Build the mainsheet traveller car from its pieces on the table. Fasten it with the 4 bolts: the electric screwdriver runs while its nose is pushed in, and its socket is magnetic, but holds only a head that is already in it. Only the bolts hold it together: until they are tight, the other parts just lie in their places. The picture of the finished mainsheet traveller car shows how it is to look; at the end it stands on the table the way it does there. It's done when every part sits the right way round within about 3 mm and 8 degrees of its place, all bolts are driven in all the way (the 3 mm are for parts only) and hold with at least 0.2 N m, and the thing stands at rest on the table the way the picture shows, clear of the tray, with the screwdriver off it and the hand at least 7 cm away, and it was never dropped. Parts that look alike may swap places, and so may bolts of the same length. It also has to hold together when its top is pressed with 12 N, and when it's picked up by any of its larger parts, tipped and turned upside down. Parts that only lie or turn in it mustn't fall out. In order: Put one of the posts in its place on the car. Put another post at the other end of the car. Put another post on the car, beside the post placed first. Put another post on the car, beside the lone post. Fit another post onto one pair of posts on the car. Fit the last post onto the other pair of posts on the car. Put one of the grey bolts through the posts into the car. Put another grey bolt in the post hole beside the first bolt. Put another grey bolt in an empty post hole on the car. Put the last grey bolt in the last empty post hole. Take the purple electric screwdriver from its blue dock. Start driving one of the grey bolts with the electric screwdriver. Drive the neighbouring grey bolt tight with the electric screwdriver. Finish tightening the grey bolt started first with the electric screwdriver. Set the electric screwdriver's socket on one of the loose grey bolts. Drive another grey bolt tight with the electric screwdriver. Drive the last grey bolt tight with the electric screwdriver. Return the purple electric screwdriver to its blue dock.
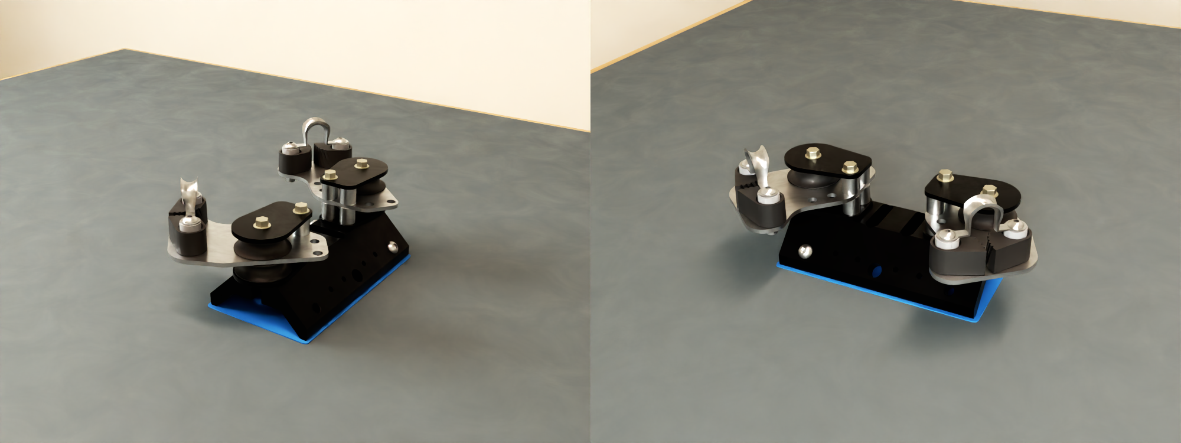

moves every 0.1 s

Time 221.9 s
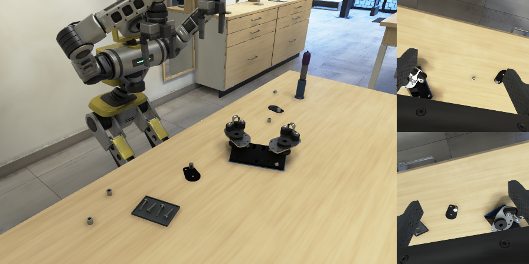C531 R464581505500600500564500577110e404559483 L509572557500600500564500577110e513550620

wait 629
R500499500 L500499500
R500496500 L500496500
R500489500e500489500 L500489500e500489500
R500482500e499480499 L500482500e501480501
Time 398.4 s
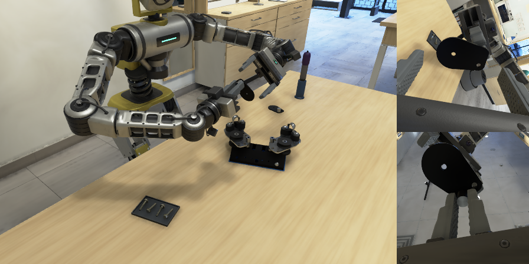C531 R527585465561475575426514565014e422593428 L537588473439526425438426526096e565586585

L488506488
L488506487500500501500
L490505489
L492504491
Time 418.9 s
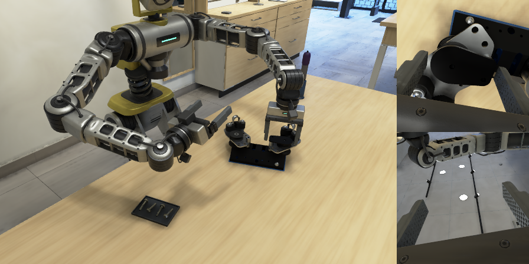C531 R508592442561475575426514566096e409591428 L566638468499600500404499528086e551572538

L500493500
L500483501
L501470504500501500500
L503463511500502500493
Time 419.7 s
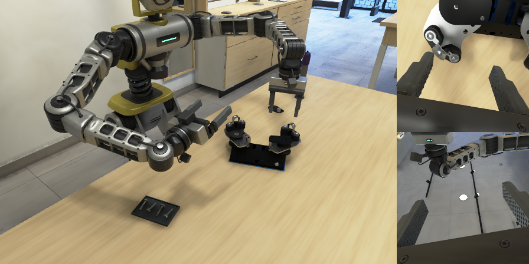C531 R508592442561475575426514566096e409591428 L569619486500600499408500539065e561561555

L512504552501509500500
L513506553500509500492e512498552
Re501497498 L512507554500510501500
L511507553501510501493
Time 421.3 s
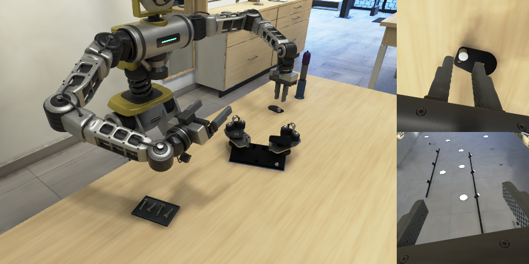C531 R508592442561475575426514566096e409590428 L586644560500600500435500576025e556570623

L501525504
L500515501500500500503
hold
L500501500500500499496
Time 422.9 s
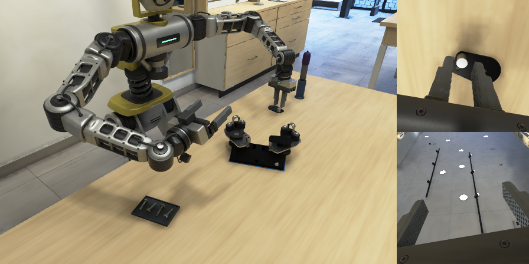C531 R508592442561475575426514566096e409590428 L586649561500600500435500576024e557572623

L501506502
L501509502
L501511501
L501511500
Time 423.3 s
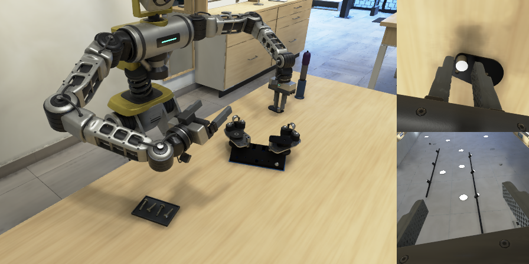C531 R508592442561475575426514566096e409590428 L586653561500600500435500576024e557572622

L501509500
L501505500
hold
hold
L500500500499500501476
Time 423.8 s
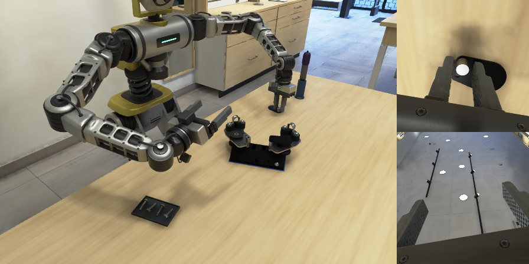C531 R508592442561475575426514566096e409590428 L587655561500600500435500576024e557573621

hold
L500500500500500500500
hold
L500500500
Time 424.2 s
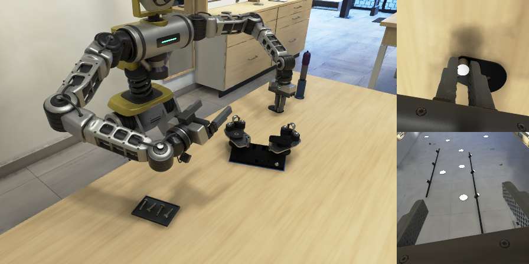C531 R508592442561475575426514566096e409590428 L587655561500600500436500576014e557573622

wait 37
R501496501 L500496500
R502491504499500500500 L500490500e500494501
R504490512495500503500 L499478499
R507493521492500506500 L498466497499500501500
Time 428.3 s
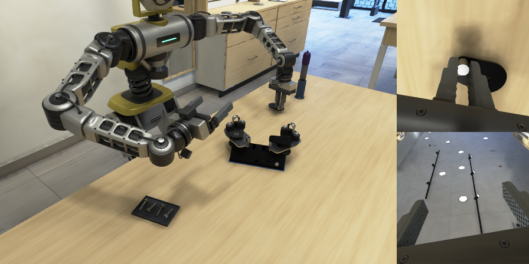C531 R509589445562478575426514565096e409588428 L587651561500600500435500576014e557571622

R509495533488500509500 L495458493497500504500
R510496542484501512500 L491454488494499506500
R511497547482501513500 L486455480490499509500
R511498546483500513500 L481458474487499513500
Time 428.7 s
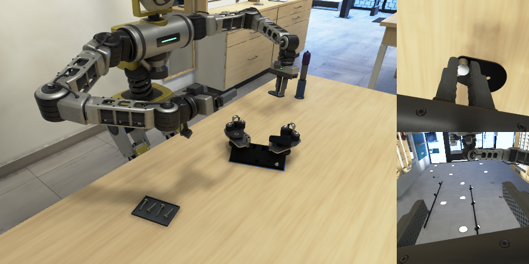C531 R513587461564504577423516562096e407581427 L583632556492599490435502576014e555568625

R512500541486500511500 L476466466483499517500
R511501535489500508500 L472473460480499520500
R509502525493500505500 L469476456479499521500
R508503516 L469476455478498521500e504501493
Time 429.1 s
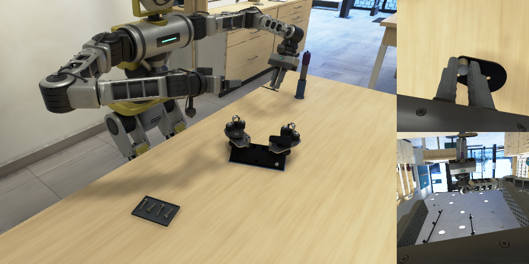C531 R518587477562525575421516560096e413575425 L571619540466587464433504574014e556568623

R506503508 L469477455477498522500
L470478456477498522500
L470479457478498521500
L470478458478498521500
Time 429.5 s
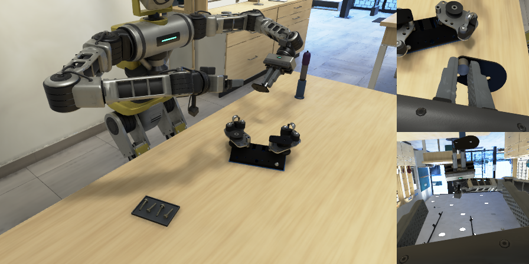C531 R519588479562525575421516559096e415574425 L559609521445557439429506570014e558571620

L470477459477498522500e507512486
L472476460477498522500
L474475460478498521500
L475476461478498521500
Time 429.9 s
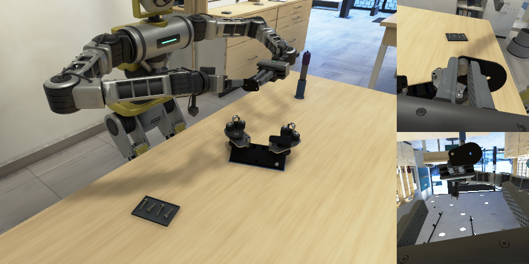C531 R519588479562525575421516559096e415575425 L547598504435515425425506566014e561577612

L477478465480498519500
L479480469483498517500
L481483473487499513500
L483487476491499509500
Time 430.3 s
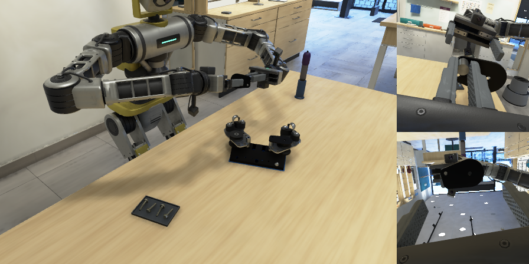C531 R519588479562525575421516559096e415575425 L538590490437480425423504563014e563589602

L486491481495499505500
L488495487
L493497494
L497499498
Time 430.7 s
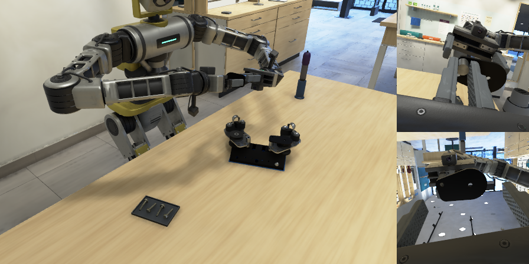C531 R519588479562525575421516559096e415575425 L533587484439473425422503563014e563593596

Le501496499
hold
hold
hold
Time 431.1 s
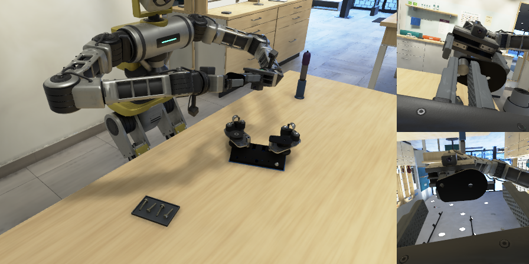C531 R519588479562525575421516559096e415575425 L533587484439474425422504563014e563592596

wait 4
R501500501
R504501504
R508502508
R512502511
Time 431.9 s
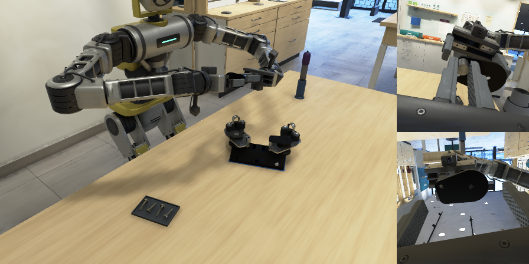C531 R521589480561525575421516559096e417575424 L533587484439474425422503563014e563592596

R513503512
R510503512
R508503509
R506502507
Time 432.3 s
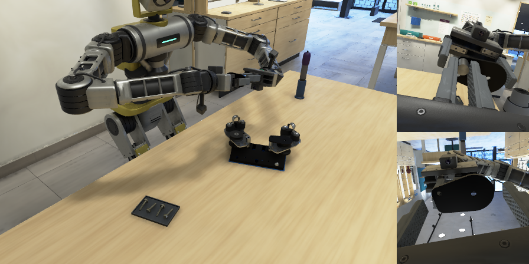C531 R526590485562525575421516559096e423576424 L533587484439474425422503563014e563592596

R504502505
hold
hold
R500500500500501500460
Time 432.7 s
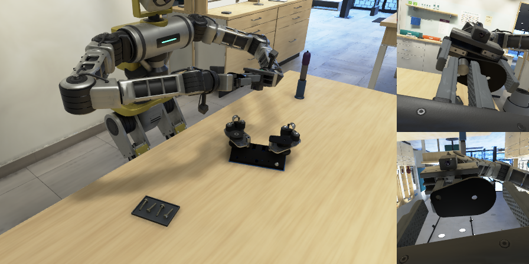C531 R527590486562525575421516559096e424576424 L533587484439474425422503563014e563592596

R500500500500501500460
R500500500499500500460
R501500499499500499490
R501500500500500500490
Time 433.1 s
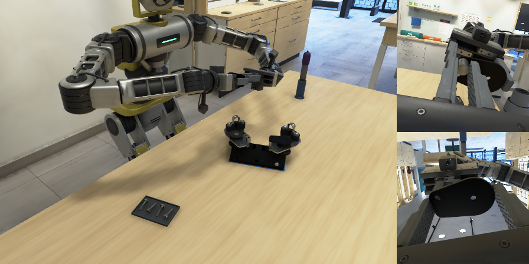C531 R527590487562526574421517559076e424575424 L533587484439474425422504562014e563592596

R500500500500500500490
L499500500500501500500
hold
hold
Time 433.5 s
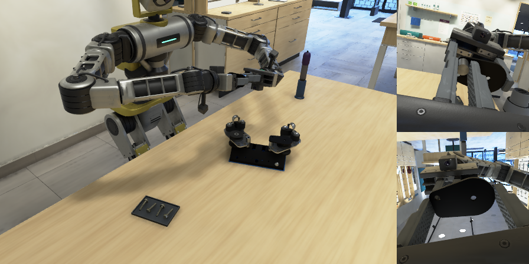C531 R527590487562526574422517560076e424575424 L533587484439474425422504563014e563592596

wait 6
L500500501500500500515
L500500501500500500510
L500500500
hold
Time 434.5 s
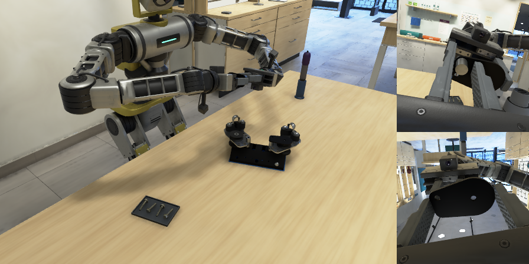C531 R527590487562526574421517559076e424575424 L533587484439473425422504563024e563592596

hold
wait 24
R501500500 L502501502
R501502500498500502500 L505503507
R501505500494499504500 L511506515
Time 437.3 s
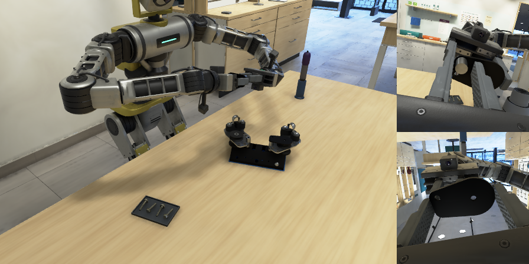C531 R527591486561527574421517559076e424575424 L534588485439474425422503563024e563592597

R502508499490498506500 L517508527
R504513498486498509500 L520509538
R505517497482497512500 L517509547
R505519496479496514500e527461506 L514508552e489486539
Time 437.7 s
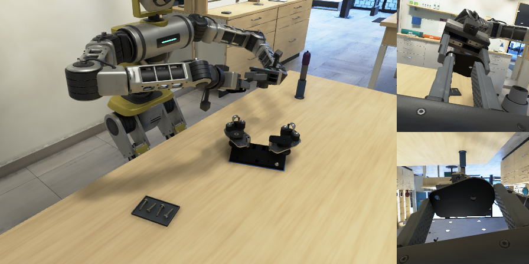C531 R528596486554548569417518553076e431565425 L541591500439474425422503562024e560590610

R505520494476496516500 L513508554
R504521492474496517500 L512507555
R504521492474496517500 L511508555
R504520492474496516500 L510507554
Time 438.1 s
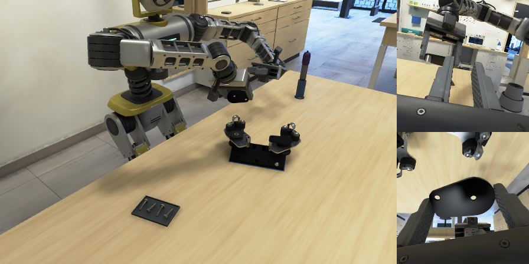C531 R530605483534581548410514541076e445549431 L546595524439474425422503562024e553583626

R505520492474496516500 L510507554
R504521492475496516500 L511507553
R504525492478496515500 L511508552
R503528492482497512500 L509510548
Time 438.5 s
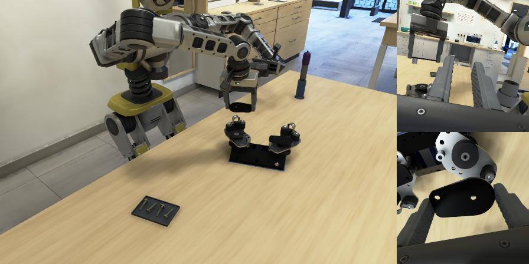C531 R532614480511598516405505532076e462540443 L551598546439474425422503562024e546575636

R502529495487498508500 L507515542
R502527497491498505500 L506517531
R502525498494499503500 L504517515
R501523499497499502500 L502513504
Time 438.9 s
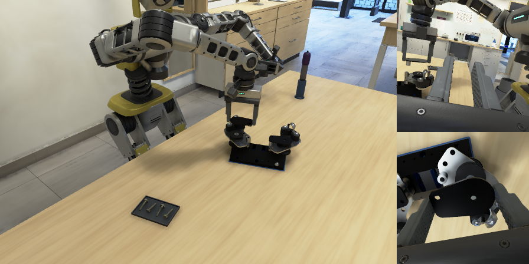C531 R533626478502600501404501529076e472543450 L553604560439474425422504562024e544574638

R500521500 L500507500
R500517500500500500500
R500514500
R500510500
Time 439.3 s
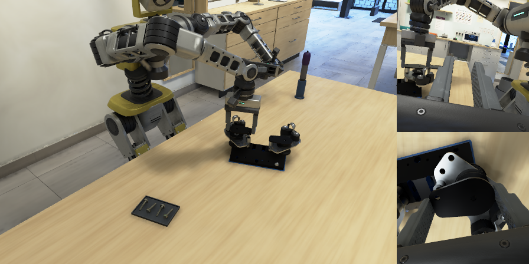C531 R533634478501600500404500528076e474547450 L553606560439473425422504563024e545575638

hold
hold
hold
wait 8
R500501500
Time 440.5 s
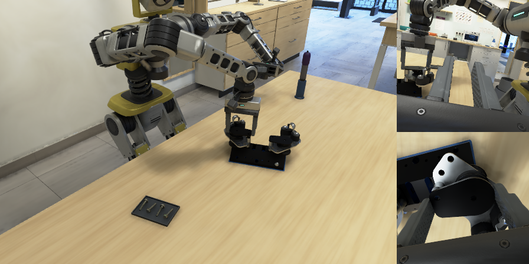C531 R533635478501600500404501528076e474548450 L553606560439474425422504563024e545575638

R499503499
R499504499499499500500
R500504499
R500503500
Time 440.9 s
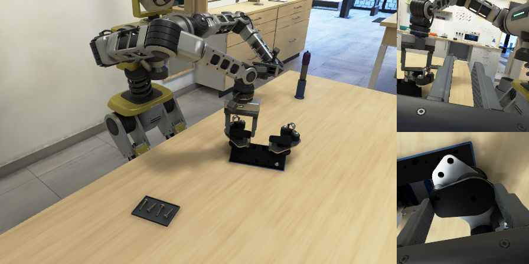C531 R533637478501600500404501528076e475548450 L553606560439474425422504563024e545575638

R500503500
R500502500
hold
hold
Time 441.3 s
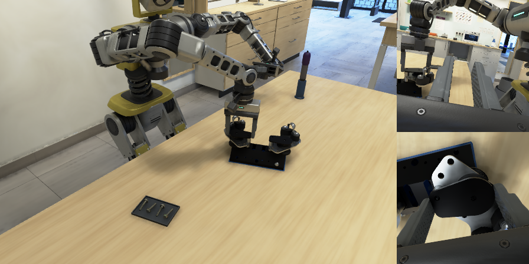C531 R533637477501600499404501528076e475549450 L553606560439474425422504563024e545575638

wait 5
R500500500500500500514
R500500500500500500510
hold
hold
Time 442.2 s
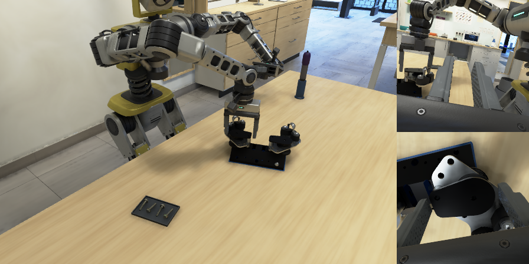C531 R533637477501600499404501528086e475549450 L553606560439474425422504563024e545575638

hold
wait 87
R500495500
R499488500500500500503
R497477499500498501500
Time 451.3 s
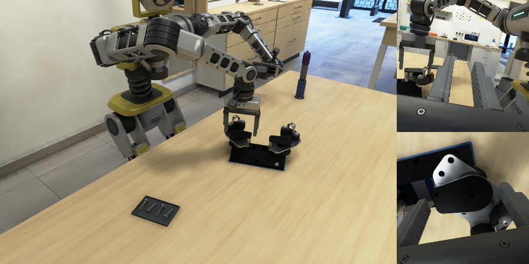C531 R532634477501600499404501527089e474547450 L553606560439474425422504563024e545575638

R493470497501495501492
R484474495501488503500
R473484493502480505495
R466493491502474506500
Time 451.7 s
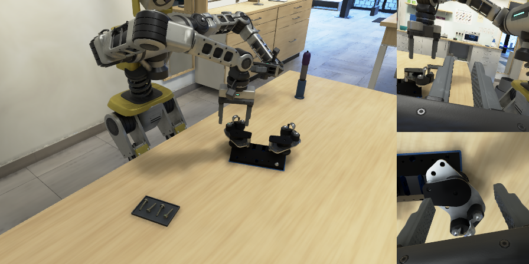C531 R524625475496600501400496506076e468542446 L553606560439473425422504563024e545575638

R461500489502471506494
R460503488502469507500
R461503487502469507495
R461503488503469507500
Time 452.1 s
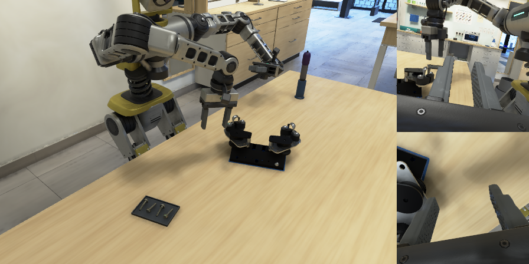C531 R507626470486599500409487461065e458543439 L553606560439474425422504563024e545575638

R461503488502469507495
R462503486502469507500e479500490
R464504485502469507495
R466504483502470507500
